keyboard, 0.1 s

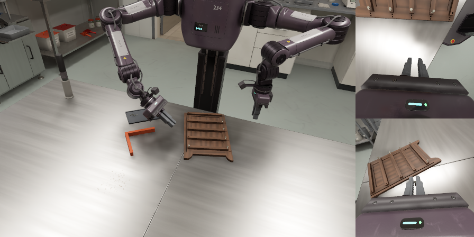R 4 661 841, 76 57 -31, -44 9 -90, 6. L 363 629 878, 0 100 0, 7 0 100, 16. Base. Camera 1490, 3 60 80, 100 -4 0

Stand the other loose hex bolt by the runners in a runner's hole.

R> a2 r1 w2 k3 q1 l3 x6
